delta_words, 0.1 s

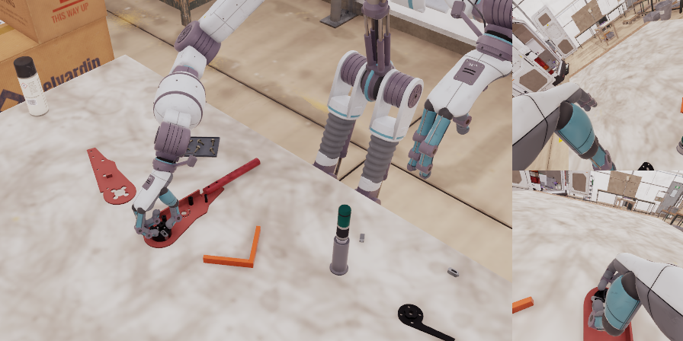R -282 1181 1093, 22 94 -26, -82 4 -57, 12, tips 24 35 133, 26 80 135, 9 54 92. L 303 656 800, 0 100 0, 71 0 71, 119, tips 21 13 152, 30 -130 154, 6 -130 154. Base. Camera 1970, -2 66 75, 100 3 0

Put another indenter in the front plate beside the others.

R left 2 up 11 away 8 tipaway 0 close 7t501505498i501495498m500499497 L right 0 B500500500
